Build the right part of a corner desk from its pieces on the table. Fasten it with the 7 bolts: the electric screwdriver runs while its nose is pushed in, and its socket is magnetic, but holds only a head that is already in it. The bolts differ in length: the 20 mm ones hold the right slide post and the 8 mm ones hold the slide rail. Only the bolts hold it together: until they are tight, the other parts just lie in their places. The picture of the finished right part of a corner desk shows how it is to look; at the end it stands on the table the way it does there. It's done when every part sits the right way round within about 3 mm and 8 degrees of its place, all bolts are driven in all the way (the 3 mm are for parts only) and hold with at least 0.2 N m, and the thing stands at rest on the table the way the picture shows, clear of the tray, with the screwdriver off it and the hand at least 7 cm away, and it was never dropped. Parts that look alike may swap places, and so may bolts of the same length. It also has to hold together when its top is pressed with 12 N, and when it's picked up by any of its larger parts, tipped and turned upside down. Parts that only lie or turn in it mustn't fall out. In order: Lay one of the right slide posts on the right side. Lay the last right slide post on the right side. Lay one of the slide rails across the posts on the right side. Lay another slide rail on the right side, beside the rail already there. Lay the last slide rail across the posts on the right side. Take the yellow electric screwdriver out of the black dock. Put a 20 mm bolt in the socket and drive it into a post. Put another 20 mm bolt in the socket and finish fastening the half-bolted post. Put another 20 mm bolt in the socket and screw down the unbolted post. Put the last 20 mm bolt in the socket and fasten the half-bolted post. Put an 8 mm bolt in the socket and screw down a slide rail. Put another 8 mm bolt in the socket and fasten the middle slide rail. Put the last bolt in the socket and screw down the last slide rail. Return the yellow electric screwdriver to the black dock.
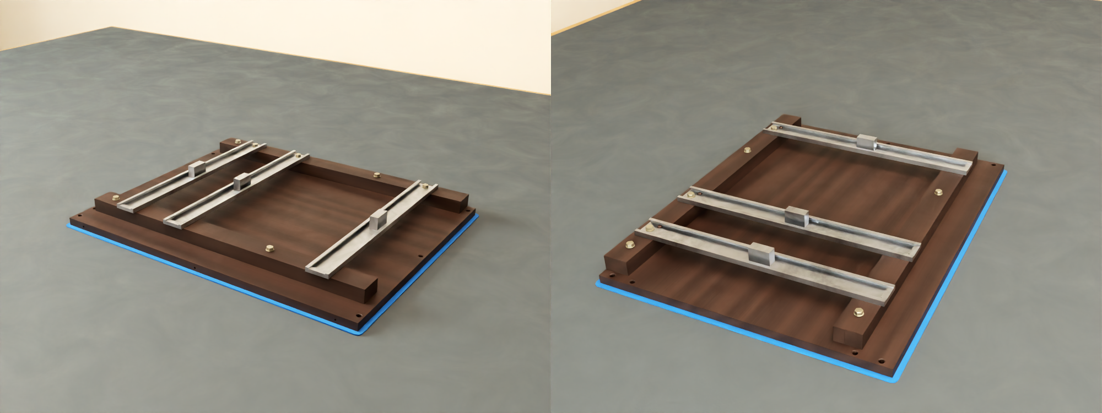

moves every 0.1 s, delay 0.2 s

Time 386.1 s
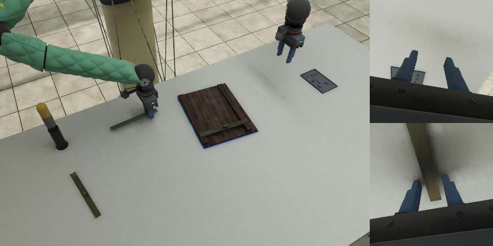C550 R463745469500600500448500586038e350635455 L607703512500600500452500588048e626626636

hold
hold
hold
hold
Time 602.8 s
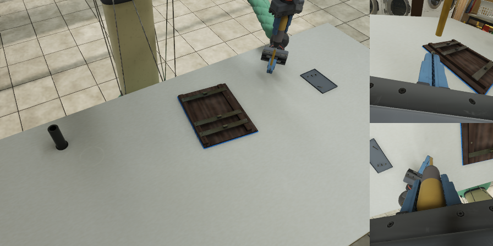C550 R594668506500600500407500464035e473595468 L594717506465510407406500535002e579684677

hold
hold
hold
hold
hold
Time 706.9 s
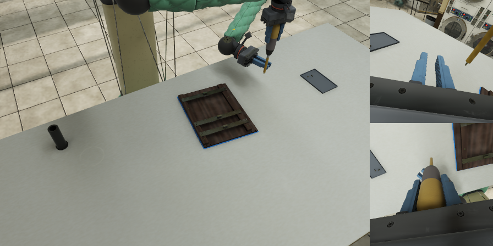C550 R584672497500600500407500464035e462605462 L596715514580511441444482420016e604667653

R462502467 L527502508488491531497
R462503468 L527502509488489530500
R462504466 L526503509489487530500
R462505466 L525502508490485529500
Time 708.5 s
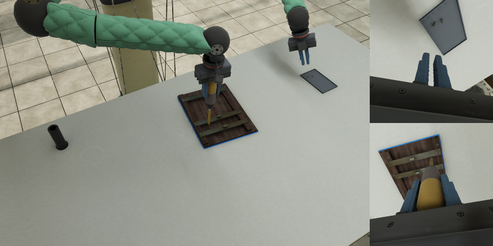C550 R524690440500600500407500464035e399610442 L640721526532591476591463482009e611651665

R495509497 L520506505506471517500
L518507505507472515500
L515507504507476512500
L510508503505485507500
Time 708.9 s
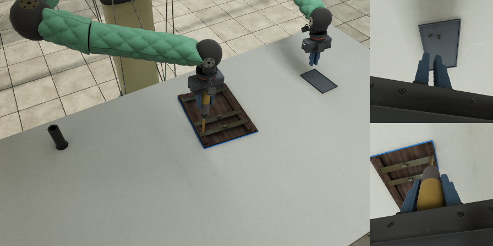C550 R520697436500600500407500464035e396613443 L652725529509599492596493527009e610658653

L505507502503492503500
L501503502501497501500
hold
hold
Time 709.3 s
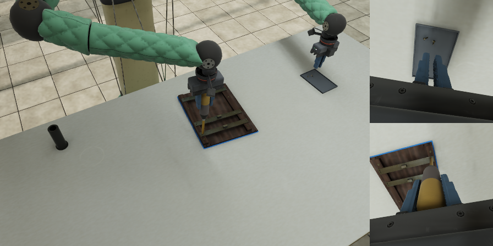C550 R520697436500600500407500464035e396613443 L656729529500600500589500546009e609661648

hold
R499498500
hold
hold
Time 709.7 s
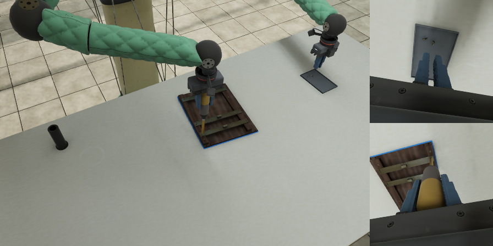C550 R520697436500600500407500464035e396613443 L656729530500600500589500545009e609661648

L499498501
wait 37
R497499503
R496501505
R496501504
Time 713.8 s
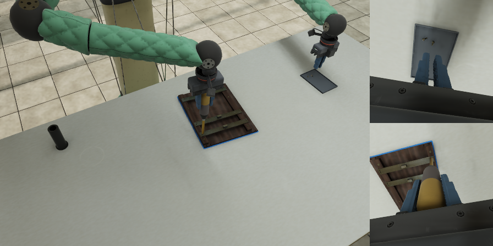C550 R520697436500600500407500464035e396613443 L656729530500600500589500545009e609661648

R497500502
R498500501
R499500501
R499499500
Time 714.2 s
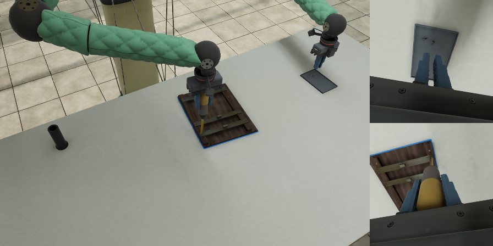C550 R519698437500600500407500464035e395614443 L656729530500600500589500545009e609661648

R499499500
hold
hold
hold
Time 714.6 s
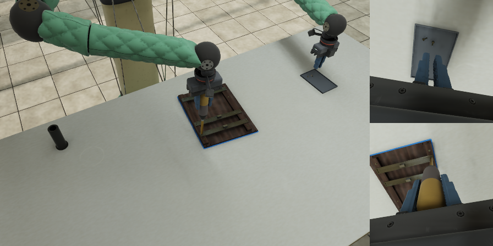C550 R519699437500600500407500464035e395614443 L656729530500600500589500545009e609661648

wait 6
R499500501
R499501501
R499502501
R499502500
R498502500
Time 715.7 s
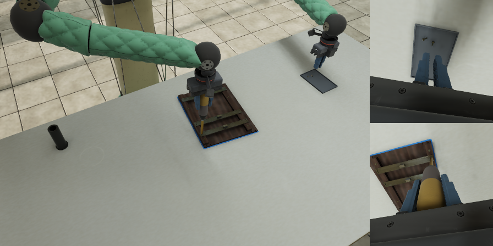C550 R519699437500600500407500464035e396614443 L656729530500600500589500545009e609661648

R498502501
R498502501
R499500500
R499501501
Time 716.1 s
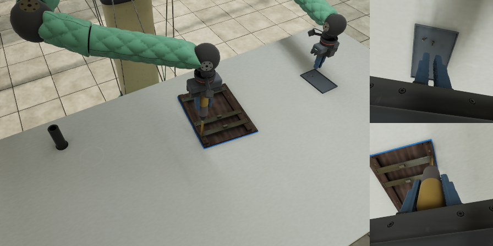C550 R519700437500600500407500464035e395615443 L656729530500600500589500545009e609661648

R498502501
hold
R498502500
hold
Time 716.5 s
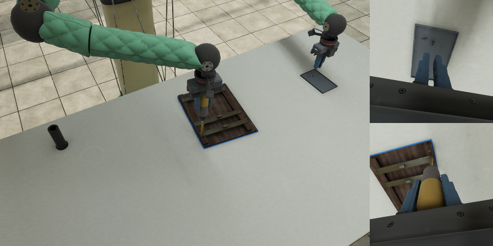C550 R519701437500600500407500464035e395615443 L656729530500600500589500545009e609661648

hold
hold
hold
hold
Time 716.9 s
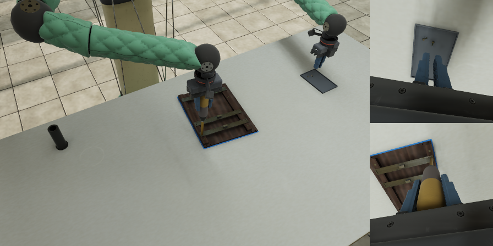C550 R519701437500600500407500464035e396615443 L656729530500600500589500545009e609661648

Re506513503
R498502501
R498503501
hold
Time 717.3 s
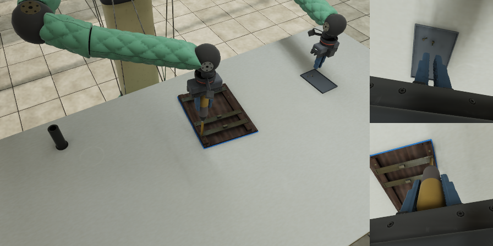C550 R519701437500600500407500464035e395617443 L656729530500600500589500545009e609661648

hold
R498503500
hold
hold
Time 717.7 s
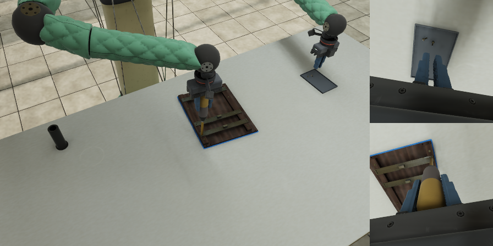C550 R519701437500600500407500464035e395618444 L656729530500600500589500545009e609661648

hold
R499502501
R499503501
hold
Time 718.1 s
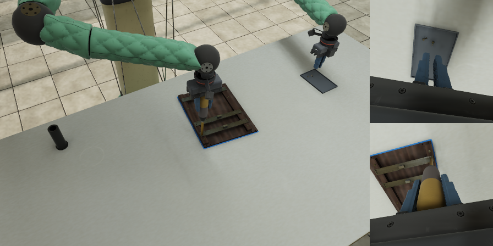C550 R519701437500600500407500464035e395618444 L656729530500600500589500545009e609661648

hold
hold
hold
hold
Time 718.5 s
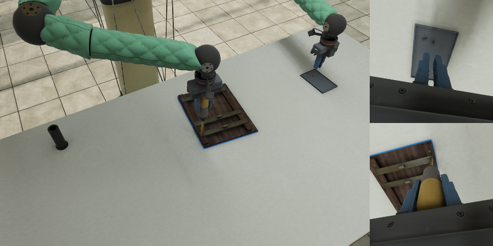C550 R519702437500600500407500464035e396618444 L656729530500600500589500545009e609661648

R498503500
hold
hold
hold
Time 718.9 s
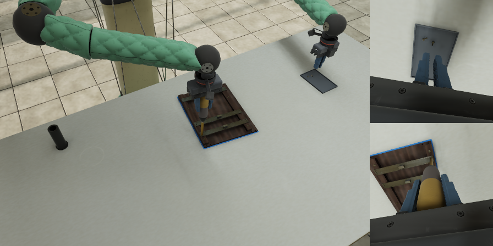C550 R519702437500600500407500463035e395618444 L656729530500600500589500545009e609661648

hold
hold
hold
hold
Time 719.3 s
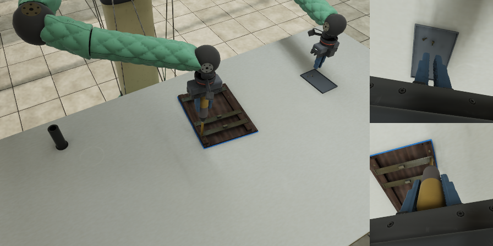C550 R519702437500600500407500464035e395618444 L656729530500600500589500545009e609661648

hold
hold
hold
hold
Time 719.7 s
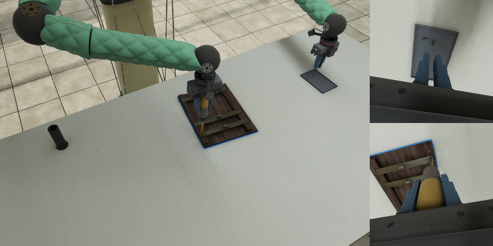C550 R519702437500600500407500464035e395618444 L656729530500600500589500545009e609661648

hold
L500503500
L500512500
L500521501
L499526502
L498524502
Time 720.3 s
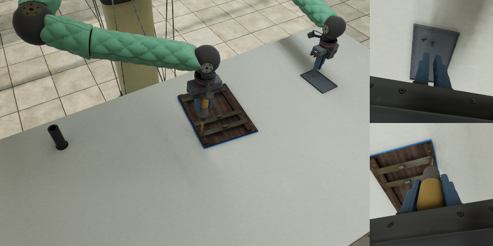C550 R519702437500600500407500464035e395618444 L656734530500600500589500545009e608663646

L499517501
L499509500
L499506500
L499504500
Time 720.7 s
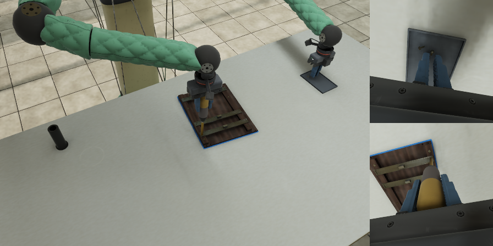C550 R519702437500600500407500464035e395618444 L656743530500600500589500545009e606666645

hold
hold
hold
hold
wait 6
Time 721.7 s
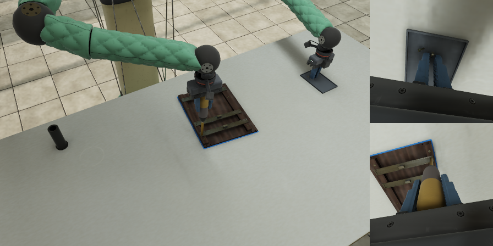C550 R519702437500600500407500464035e396618444 L656744530500600500589500545009e605666645

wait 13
L499498500
L500498499
hold
hold
L499499501
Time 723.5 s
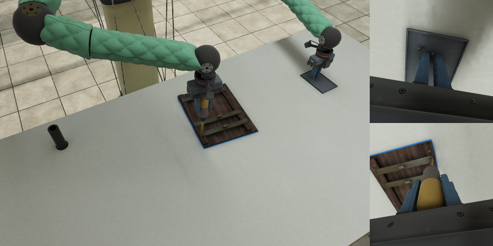C550 R519702437500600500407500464035e396618444 L657744529500600500589500545009e605666644

L499500501
hold
hold
hold
hold
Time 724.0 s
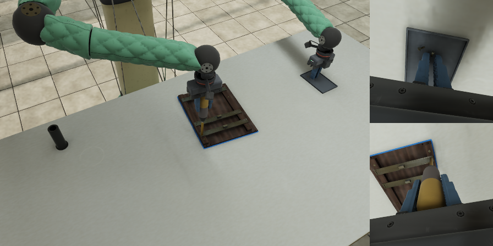C550 R519702437500600500407500464035e395618444 L657744529500600499589500545009e605666644

hold
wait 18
L499500501500500499497
hold
hold
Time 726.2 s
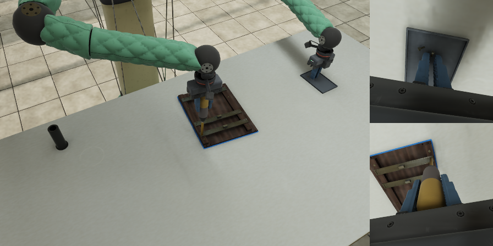C550 R519702437500600500407500464035e396618444 L657744529500600500589500545009e605666644

L499500501500500500497
hold
L499500501
hold
